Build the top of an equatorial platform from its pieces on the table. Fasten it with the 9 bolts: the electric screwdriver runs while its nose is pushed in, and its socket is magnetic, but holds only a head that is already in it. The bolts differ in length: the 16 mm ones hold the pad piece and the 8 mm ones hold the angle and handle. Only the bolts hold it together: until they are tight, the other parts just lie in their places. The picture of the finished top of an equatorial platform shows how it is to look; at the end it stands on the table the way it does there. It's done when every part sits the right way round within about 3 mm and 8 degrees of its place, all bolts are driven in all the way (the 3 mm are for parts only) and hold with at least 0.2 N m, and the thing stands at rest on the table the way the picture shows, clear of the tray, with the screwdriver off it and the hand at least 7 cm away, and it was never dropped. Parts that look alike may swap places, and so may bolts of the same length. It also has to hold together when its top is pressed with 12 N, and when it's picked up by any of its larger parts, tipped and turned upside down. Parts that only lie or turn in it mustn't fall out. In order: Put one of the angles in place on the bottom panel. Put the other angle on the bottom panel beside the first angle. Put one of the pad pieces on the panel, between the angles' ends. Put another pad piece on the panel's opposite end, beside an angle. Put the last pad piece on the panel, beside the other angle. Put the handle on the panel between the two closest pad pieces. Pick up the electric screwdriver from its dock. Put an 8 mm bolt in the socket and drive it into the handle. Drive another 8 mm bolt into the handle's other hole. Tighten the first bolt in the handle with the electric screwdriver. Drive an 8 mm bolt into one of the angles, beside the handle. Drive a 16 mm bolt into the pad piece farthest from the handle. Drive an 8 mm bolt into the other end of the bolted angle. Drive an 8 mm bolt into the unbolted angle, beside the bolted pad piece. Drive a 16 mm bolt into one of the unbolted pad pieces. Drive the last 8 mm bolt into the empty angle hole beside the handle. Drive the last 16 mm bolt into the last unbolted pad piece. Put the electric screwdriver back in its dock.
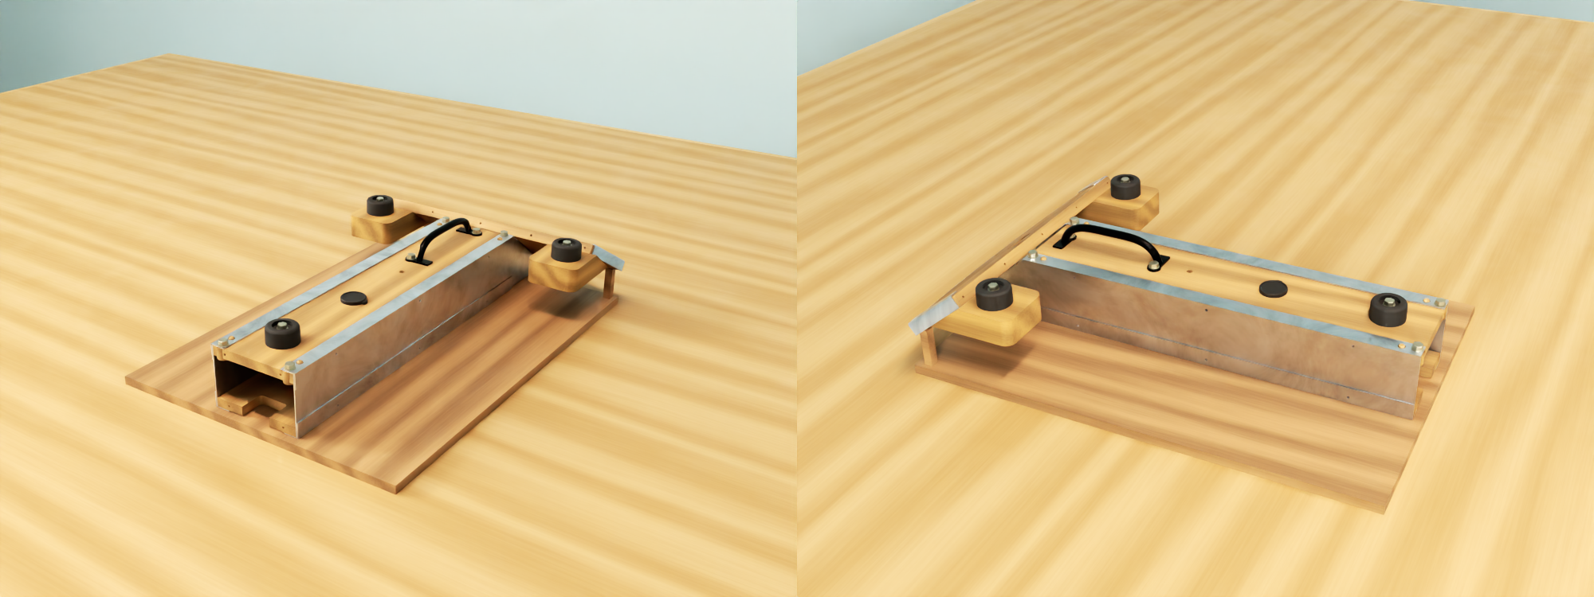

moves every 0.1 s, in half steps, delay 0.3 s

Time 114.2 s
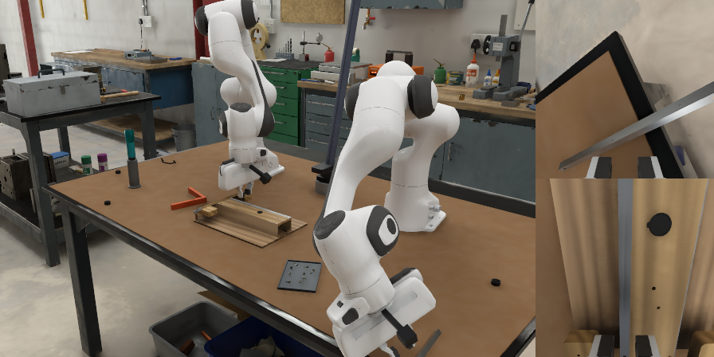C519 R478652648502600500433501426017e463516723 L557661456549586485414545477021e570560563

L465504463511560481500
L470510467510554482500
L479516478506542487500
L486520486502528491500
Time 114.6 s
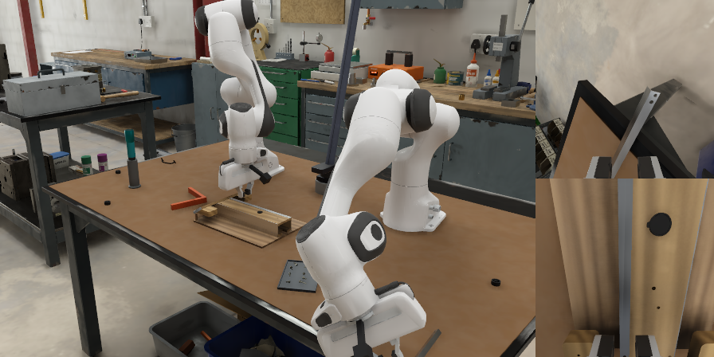C519 R478652648502600500433501426017e463516723 L549661448550582473421556526021e569567561

L492520491499514494500
L497518495
L501510498
L500504500
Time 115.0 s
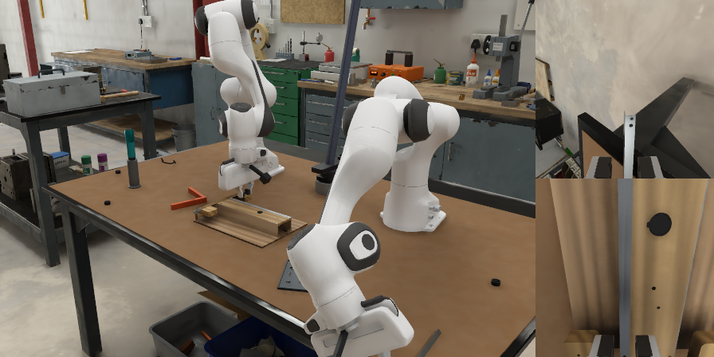C519 R478652648502600500433501426017e463516723 L545664444549579463437561548021e568573560

hold
hold
hold
hold
hold
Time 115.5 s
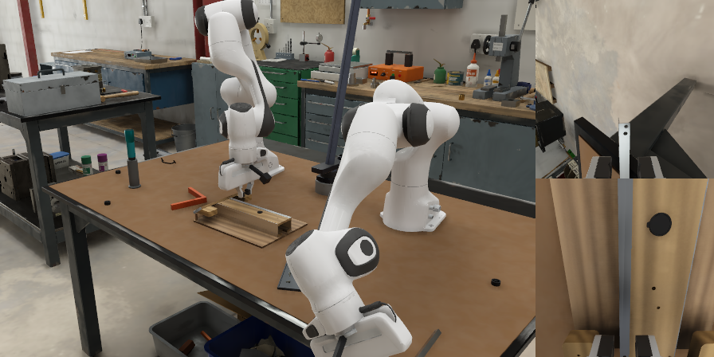C519 R478652648502600500433501426017e463516723 L545666444549579462438562548021e568575560

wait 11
L501502498
L503504497
L507508495
L507508495
L507510498
L505510497
L507510495
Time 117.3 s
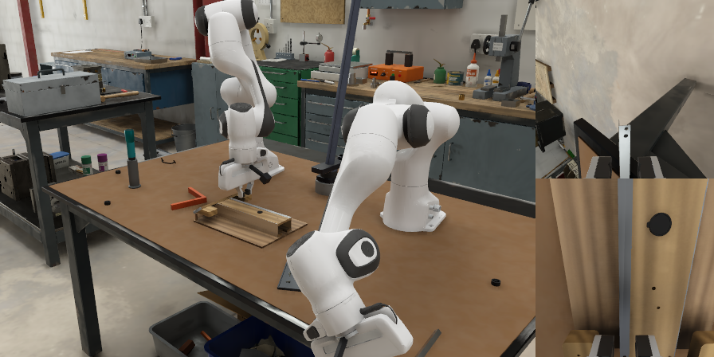C519 R478652648502600500433501426017e463516723 L546667443549579462438562548021e569577559

L507510495
L504508495
L507508495
L507510495
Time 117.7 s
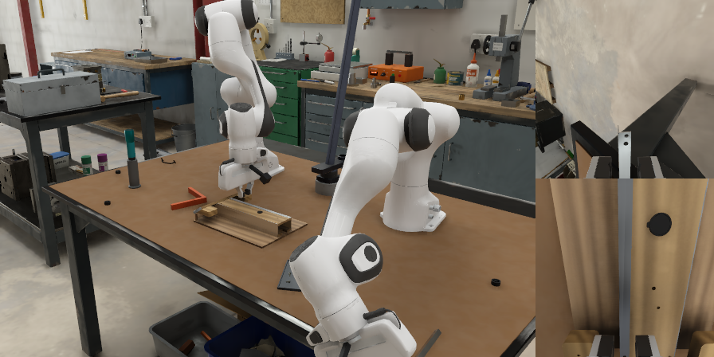C519 R478652648502600500433501426017e463516723 L547669442549579462438562548021e569579558

L504508495
L503506497
L503504497
hold
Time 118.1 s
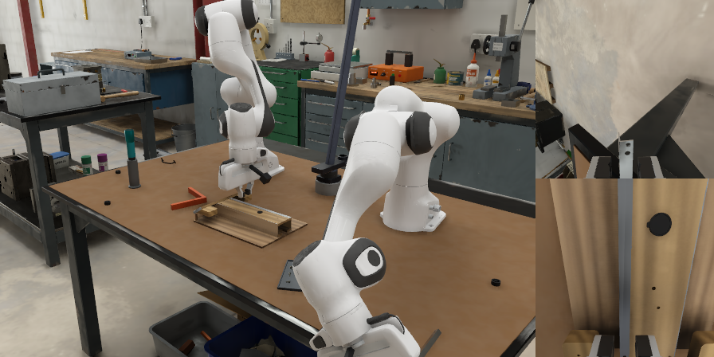C519 R478652648502600500433501426017e463516723 L548671441549579462438562548021e570581558

L499502502
hold
hold
hold
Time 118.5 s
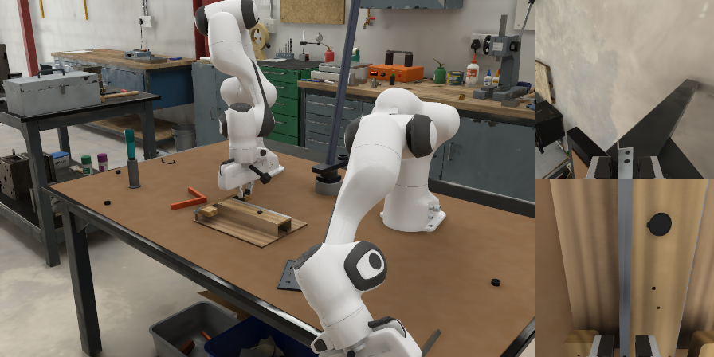C519 R478653648502600500433501426017e463516723 L549672441549579462438562548021e570582558

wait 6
L500500500502500501493
hold
hold
L500500500500500500494
L500500500500500500495
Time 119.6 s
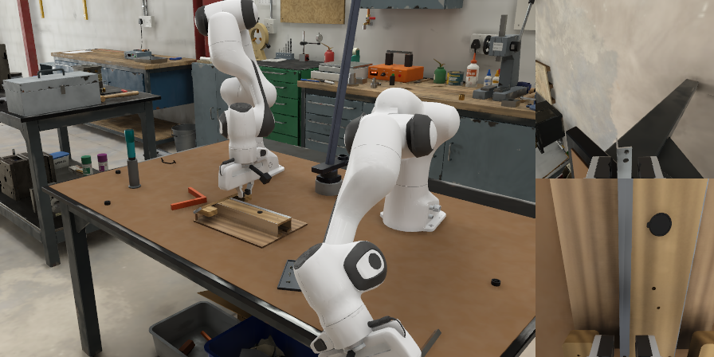C519 R478653648502600500433501426017e463516723 L549672441548579463437561548021e570582558

L500500500500500500496
hold
hold
hold
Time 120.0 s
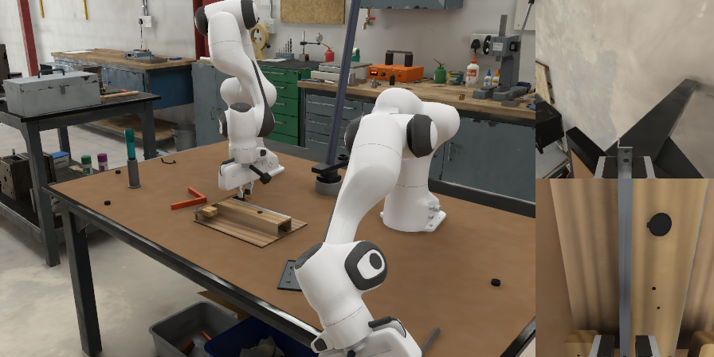C519 R478652648502600500433501426017e463516723 L549672441548579463437561548011e570582558

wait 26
R500494500 L500498500
R500488500 L500494500
R498472499 L500484500
R498458499 L500474500
R495442493500498500500 L498460499
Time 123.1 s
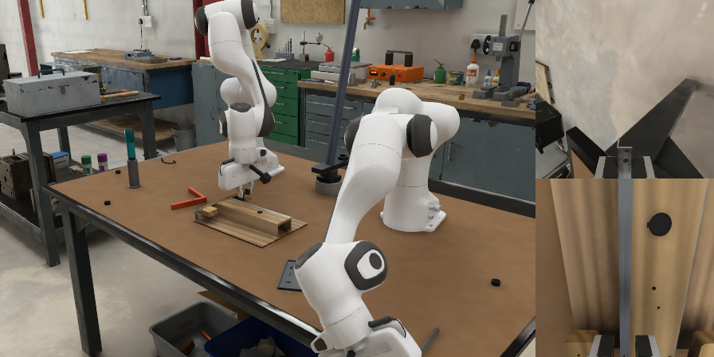C519 R478652648502600499433501426017e464516724 L549671441548579463437561549010e570581558

R489432488500494500505 L501450498
R479424472500488500500 L501436498
R471424457500482500500 L500426500
R461426444500476500500 L497418500
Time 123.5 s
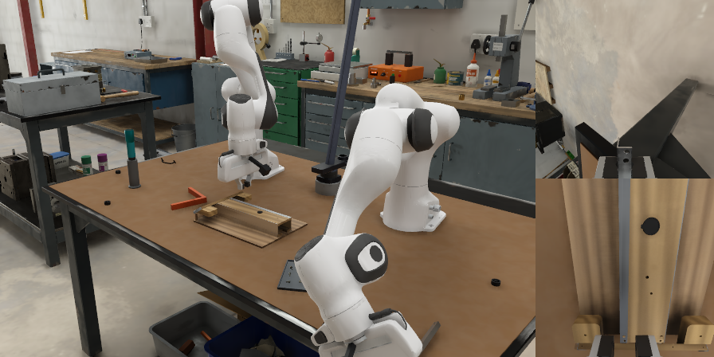C519 R477642647502600499434501425017e471511733 L549665441548579463437561548010e570575558

R454426436502472501500 L496416505
R450428432502472501500 L494422513500496503500
R450432432499472502500 L490434528499490507500
R453436435497474500500 L483452551498484514500
